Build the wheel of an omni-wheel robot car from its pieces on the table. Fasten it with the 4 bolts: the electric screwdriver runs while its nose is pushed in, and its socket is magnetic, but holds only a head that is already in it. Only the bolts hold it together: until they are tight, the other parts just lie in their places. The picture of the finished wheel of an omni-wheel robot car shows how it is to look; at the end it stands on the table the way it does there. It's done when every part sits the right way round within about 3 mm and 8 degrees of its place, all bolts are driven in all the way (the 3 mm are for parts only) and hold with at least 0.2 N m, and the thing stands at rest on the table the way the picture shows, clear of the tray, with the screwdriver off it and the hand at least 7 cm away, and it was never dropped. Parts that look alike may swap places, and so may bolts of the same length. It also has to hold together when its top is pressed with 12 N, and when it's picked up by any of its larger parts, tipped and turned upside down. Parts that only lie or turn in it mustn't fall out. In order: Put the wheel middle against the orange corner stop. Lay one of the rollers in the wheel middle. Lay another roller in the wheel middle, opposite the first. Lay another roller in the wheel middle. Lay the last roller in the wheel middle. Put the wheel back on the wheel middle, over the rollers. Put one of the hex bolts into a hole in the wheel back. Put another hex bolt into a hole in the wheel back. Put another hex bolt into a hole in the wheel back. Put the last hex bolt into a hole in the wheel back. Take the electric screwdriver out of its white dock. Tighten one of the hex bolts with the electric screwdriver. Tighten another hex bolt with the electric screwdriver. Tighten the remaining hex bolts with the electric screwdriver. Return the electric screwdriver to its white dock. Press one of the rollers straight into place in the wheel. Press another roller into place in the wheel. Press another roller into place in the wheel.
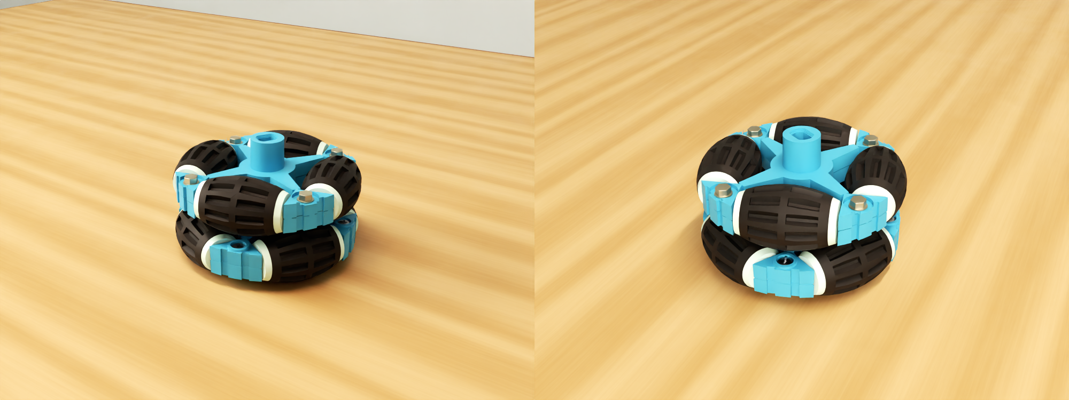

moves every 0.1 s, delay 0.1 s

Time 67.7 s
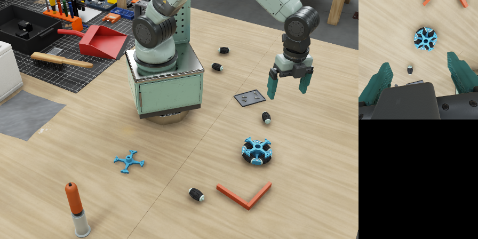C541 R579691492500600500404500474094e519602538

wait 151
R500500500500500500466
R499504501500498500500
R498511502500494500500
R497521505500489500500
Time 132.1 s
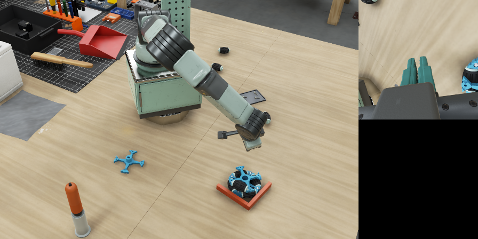C541 R559751504511585551534545418007e493646485

R515504553504474487500
R515504553505474486500
R515505553505474486500e518525498
R515505553505475485500
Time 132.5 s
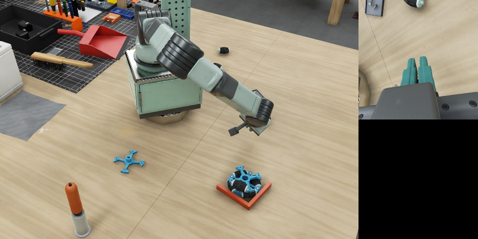C541 R565753527506580559570539440007e500653485

R515504552505476485500
R514503554506476484500
R512503551506477484500
R511506549507478484500
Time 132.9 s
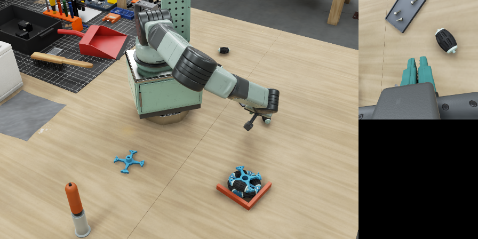C541 R571755550500575566594523474007e510664485

R511510547507479484500
R509518535505485488500
R506525522503491492500
R504524510502496496500
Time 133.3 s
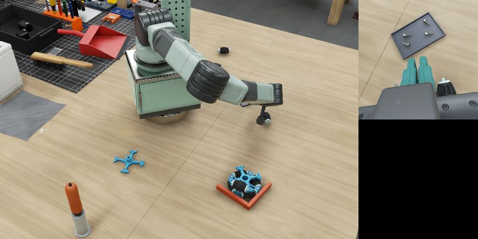C541 R576760568495569572600503504007e520678489

R502519503
R501510500
hold
hold
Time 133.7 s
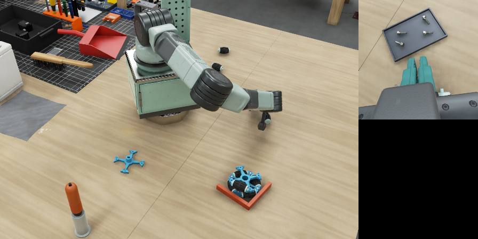C541 R577768571494568573600500508007e522685490

hold
hold
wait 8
R501497500500499500500
R501492499
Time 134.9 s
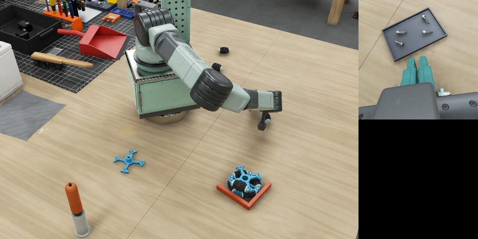C541 R577768571495568573600500508007e522685490

R503489498499495500540
R504491497498488499540
R506495496498482499540
R506498495499478500540
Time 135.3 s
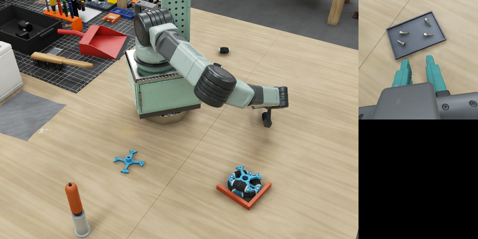C541 R578764570487570570598499520034e525683492

R507501494501476501540
R507505495502479501538
R506507497501485501500
R503510499500492500500
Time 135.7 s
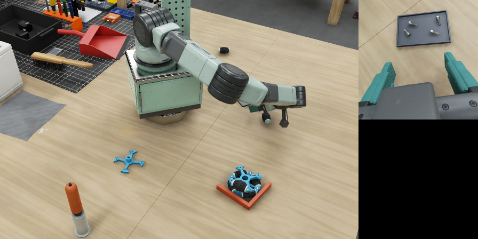C541 R581765568465569564587499549092e536686499

R500510499500497500500
hold
R500501500
hold
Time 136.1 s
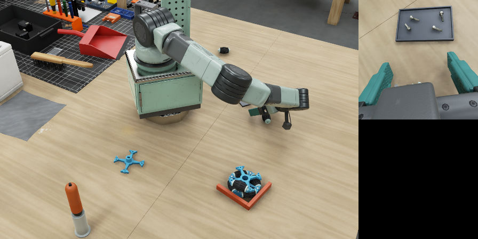C541 R581768567462569562585499553094e539689502

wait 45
R500498500500500500460
R500491500498500500460
R500483498495502499460e497482495
R500479492487506497460
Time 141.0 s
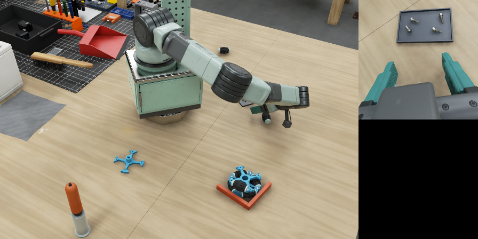C541 R581765567462570560585500553070e539687502

R500479487479510496460
R501481484475512495460
R502486484474513493500
R503493484474515492500
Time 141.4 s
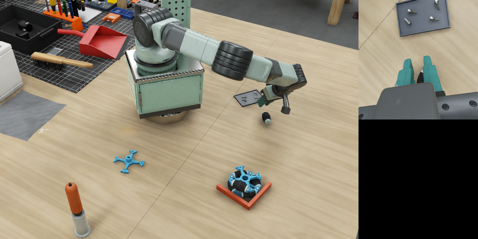C541 R581758563473585544591508541019e537667501

R503499484475515491500e507448526
R503506483477515490500
R502511484479514489500
R502515489485510492500
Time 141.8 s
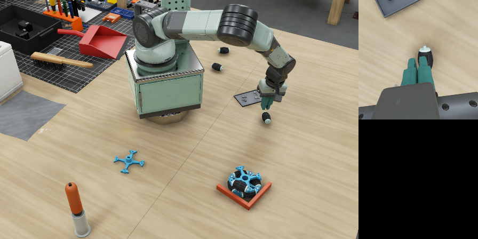C541 R583758555494599510599505514006e540644511

R501518494492506495500
R500515497
R501510500499501500500
R508505501
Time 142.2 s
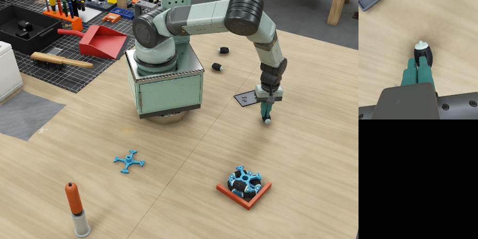C541 R583764553500600500600500506006e546640521

R512503502
R516502502
R517501501
R516502501
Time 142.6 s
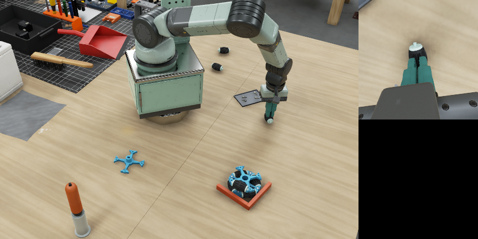C541 R589764553500600500600500506006e548642522

R513503501
R508503501
R503502500
R500499501
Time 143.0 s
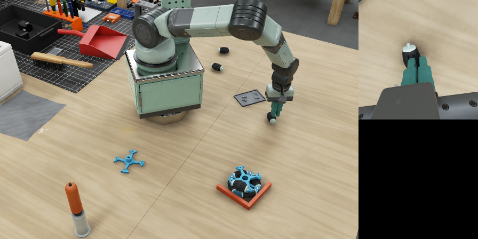C541 R593764553500600500600500506006e549645522

R499495501500500500538e497498497
R495494500
R491495499
hold
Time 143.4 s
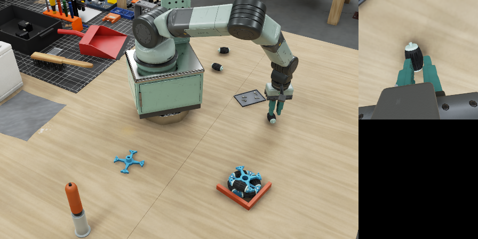C541 R592763553500600499600500506026e548644521

hold
hold
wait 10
R499502500
R498509501500499500500
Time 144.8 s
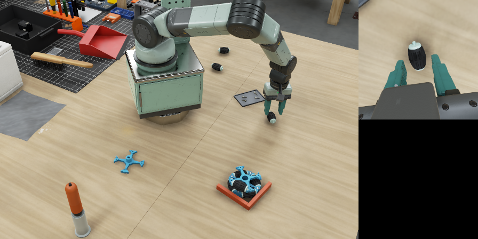C541 R591762553500600500600500506044e547643521

R498515501500498500500
R499516500
R500513500500499499484
R500508500
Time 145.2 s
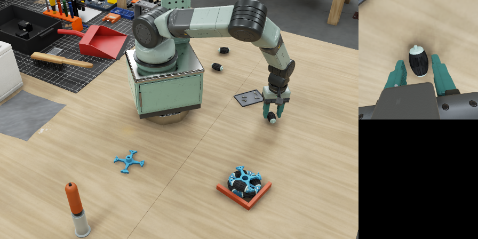C541 R590767554500600500600500508044e549646522

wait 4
R500500500500500500495
hold
hold
Re503493510
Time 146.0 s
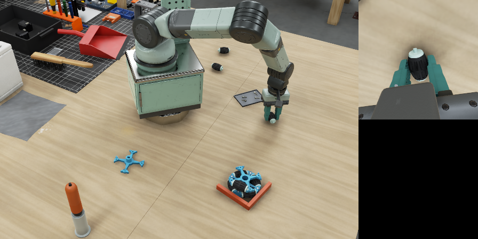C541 R590769554501600500600499508032e550647522

hold
hold
hold
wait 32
R500494500
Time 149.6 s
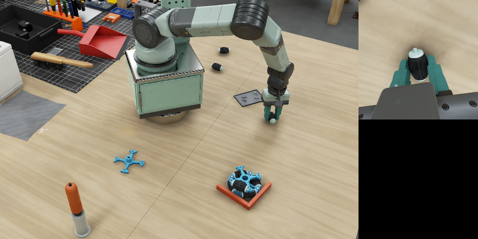C541 R590769554501600500600499508032e551646524

R500486500500501500500
R497478493500507501500
R493474484498515502500
R490478475496522502500
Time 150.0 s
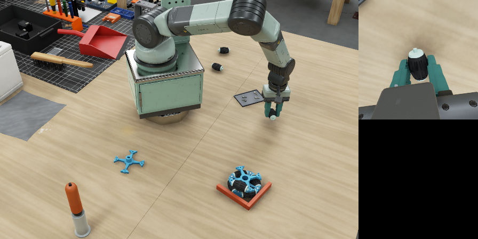C541 R589763551500600499600500501032e549642524

R488488469496526502500
R487493466495528502500
R486495468495528501500
R486495468494528501500
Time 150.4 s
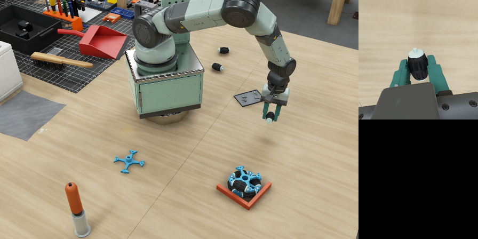C541 R584757539496600493593501463032e543634523

R485497467494528501500
R485496466493528500500
R485495466492528499500
R487495468492528499500
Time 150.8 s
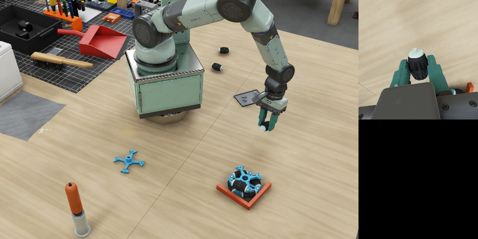C541 R578756526492599488573498432032e540630523

R488495466492529499500
R488495466492528498500
R487495467492527497500
R486495466492528497500
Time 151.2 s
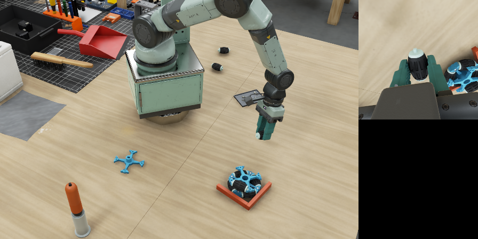C541 R573754512487597481539487409032e539627524

R486495466491528496500
R486495467491527496500
R485494468491526496500
R484495466490527496500e498500498
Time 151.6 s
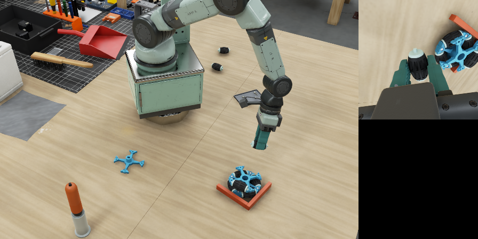C541 R567752498483595475498474403032e538625524

R486497466490526495500
R487504467491523495500
R488513472492519496500
R491518481494513497500
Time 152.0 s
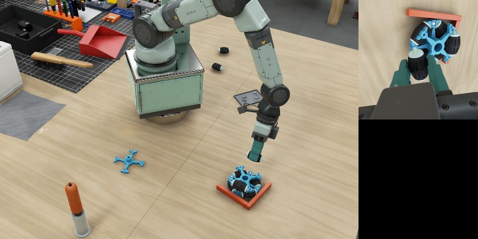C541 R560752482478592469458462417032e538626523

R494517490
R497510497499501500500
R499504499
hold
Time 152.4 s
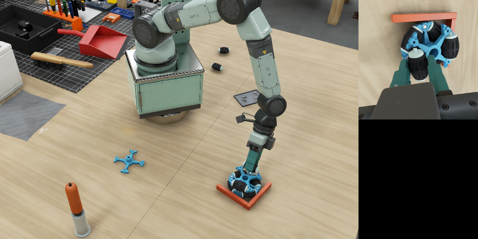C541 R558758478477591467451460423032e541632522

hold
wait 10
R500502500
R500504500
R500506500
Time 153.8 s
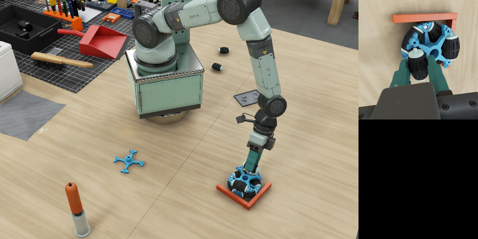C541 R558758478477591467451460423032e542632522

R500507500
R500507500
R500506500
hold
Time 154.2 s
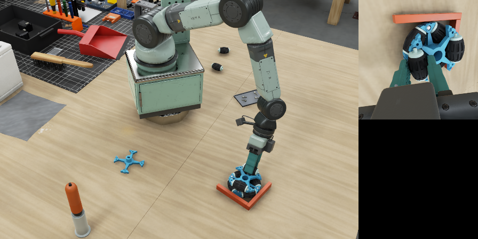C541 R558761478477591467451460423032e543635522

hold
hold
hold
Re503501504
hold
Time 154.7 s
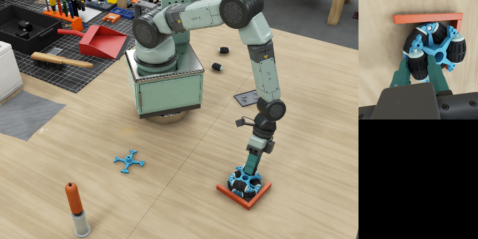C541 R558762478477591466451459423032e543635522

hold
hold
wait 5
R500501500501500500514
R500501500501500500508
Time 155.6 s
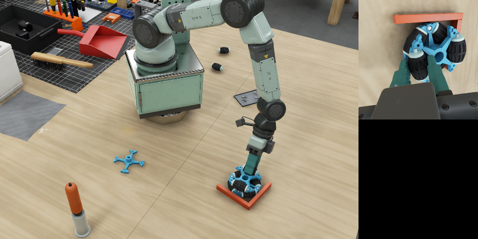C541 R558762478477591466451459423032e544635523

hold
hold
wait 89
R500499500
R501495502
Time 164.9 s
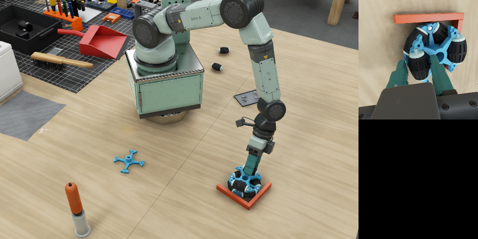C541 R558762478477592467451460423040e544635522

R503489503
R503479504
R501471503500500500469
R498472512503495503500
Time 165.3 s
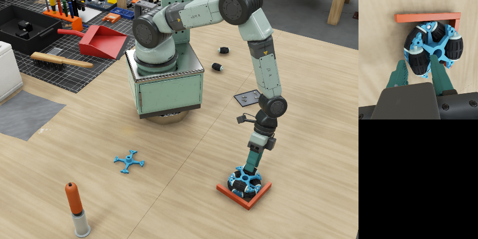C541 R559759479477592467451460422040e542632523

R494480524507488507500
R491490537510482509500
R490499547513479510500
R490504553514477511500
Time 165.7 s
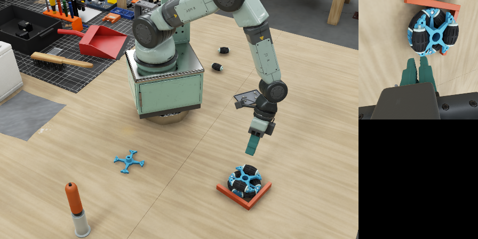C541 R557748486475592470463463415008e537623526

R490504555515476511500
R490504554516476510500
R488504553516476509500
R488504553517476508500
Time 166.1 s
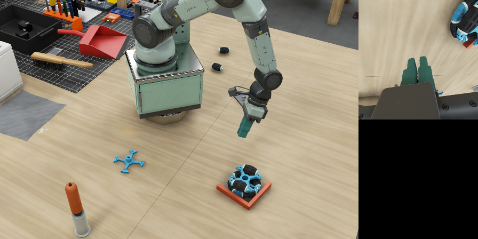C541 R552750512469593482505482402007e536621528

R489504554517476507500
R490504555518476507500
R492503555518476506500
R492503553518476505500
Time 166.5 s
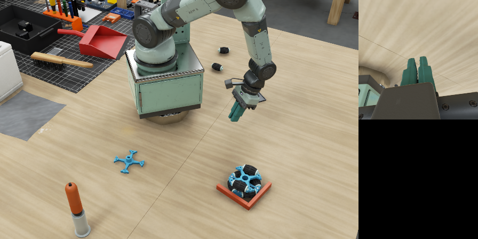C541 R548751535463593492540508409007e538622528

R492504550518476505500
R491505551519476504500
R491505551519477503500e511521493
R491504552520477502500
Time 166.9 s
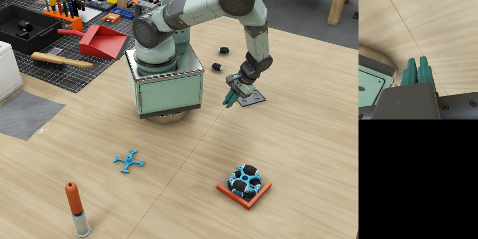C541 R545752554458591501565531430007e542628527

R491503554520477502500
R491502554520478501500
R490501554520478500500
R490502553521478499500
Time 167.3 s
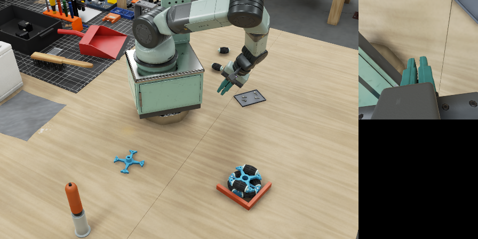C541 R541754577453588512582548468007e549638527

R490503554521478499500
R490504553521479498500
R490504551522480497500
R490502550522480497500
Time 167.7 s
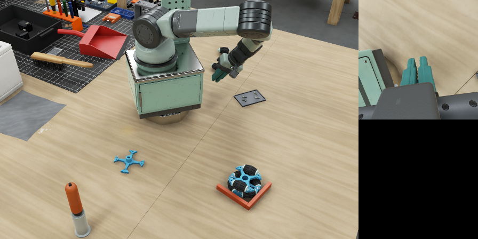C541 R536755603448583523586549517007e556651530

R489501549522480496500
R488501550523480495500e513540515
R487502549523481495500
R487504551523481494500
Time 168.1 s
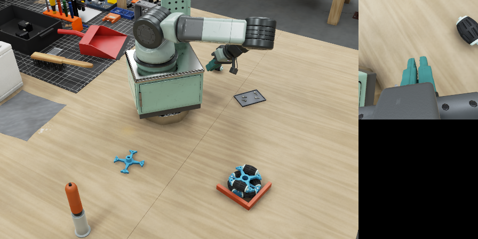C541 R532756624445577533577532555007e563667536

R488507550522483494500
R490515540517487495500
R492523528512492496500
R496525515506496498500
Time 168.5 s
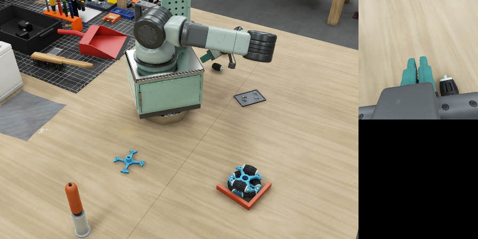C541 R527759644441570541561506579007e567684547

R498521506503499499500
R500512500
R500505499
hold
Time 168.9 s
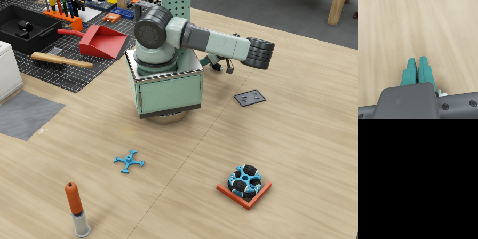C541 R525768648441568543558499581007e566692550

hold
hold
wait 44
R500498500
R501492500499500499500
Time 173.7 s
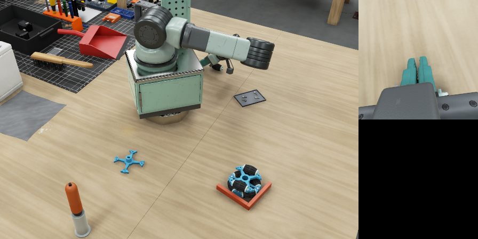C541 R525768648441568543558499581007e566692550

R504487499497500496500
R510487498492499489500e507459517
R516490497488499483500
R521494497486500480500
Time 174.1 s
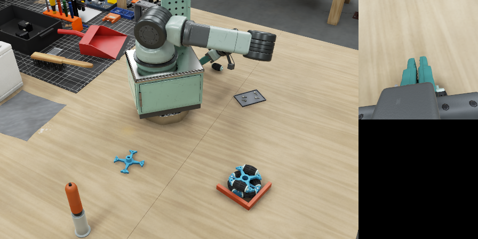C541 R527764647446575539558500581007e568682553

R523495496485500479500
R525494497484500478500
R526494497484500477500
R525494497484500478500
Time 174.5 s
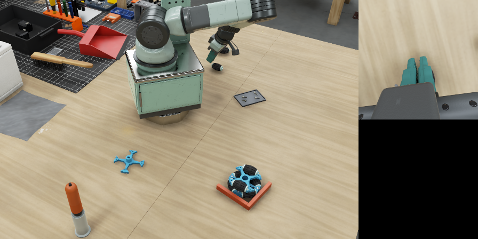C541 R537761646472594520558500582007e567655572

R522496498486500481500
R515505499491500488500
R507513499496500494500
R502514498
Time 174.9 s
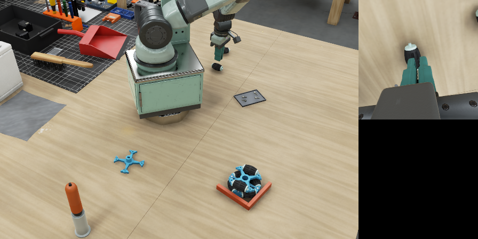C541 R546760645498600501558500582007e561643590

R500509498
R496504494
R491502489
R490502486
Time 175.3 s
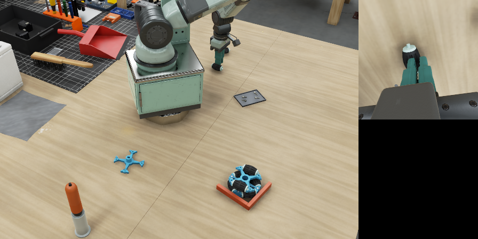C541 R546764644500600500558500582007e561645592

R490502486
R489503486
R489503487
R490503488
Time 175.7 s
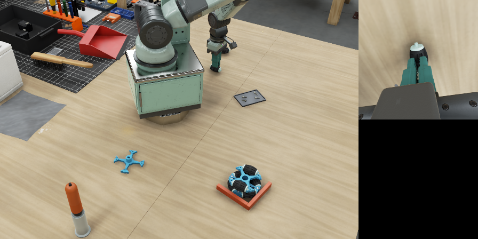C541 R542764639500600500558500582007e560642591

R492504491
R495504494
R498502496
R498499497
